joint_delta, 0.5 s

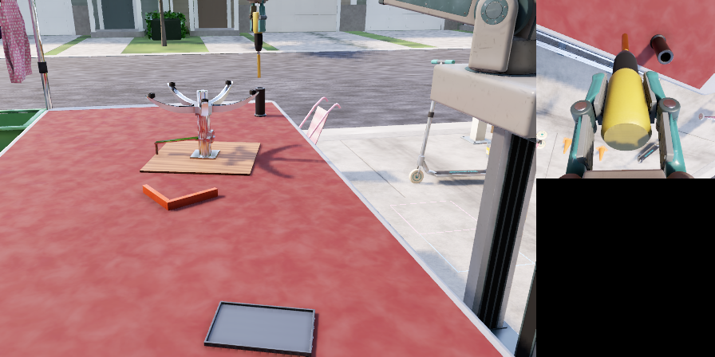R joints 61 100 210 210 -1 -100 94, 468 -759 344, -1 -1 -100, 42 -91 0, 34. Torso joints 694. Base. Camera 782 954 456, -19 -91 -36, -98 20 0

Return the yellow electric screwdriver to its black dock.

R545477540539499525504485 B500500500
